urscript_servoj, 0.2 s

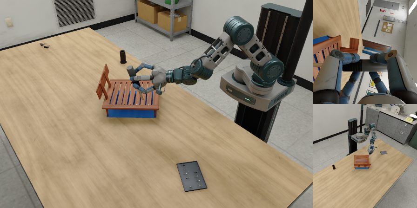R joints -55 81 36 111 36 -37 62, 608 -267 1024, 57 -80 -21, -33 -45 83, 42, tips 0 -31 156, 30 0 157, 0 30 157, -30 0 156. Torso joints 583. Base. Camera 1289 658 1746, -52 -60 -61, -75 66 0
servoj([-0.9626, 1.4103, 0.6205, 1.9452, 0.6325, -0.6519, 1.0899])
rq_move(189)
set_thumb([0.000, -0.031, 0.156])
set_index([0.030, 0.000, 0.157])
set_middle([0.000, 0.030, 0.157])
set_ring([-0.030, 0.000, 0.156])
set_torso([0.583])
set_base([0.000, 0.000, 0.0000])

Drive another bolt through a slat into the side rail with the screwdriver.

servoj([-0.9104, 1.2885, 0.5229, 1.9475, 0.5349, -0.4081, 0.8166])
rq_move(212)
set_thumb([0.001, -0.013, 0.149])
set_index([-0.011, 0.010, 0.132])
set_middle([0.010, -0.012, 0.129])
set_ring([0.000, 0.010, 0.140])
set_base([0.000, 0.000, 0.0002])
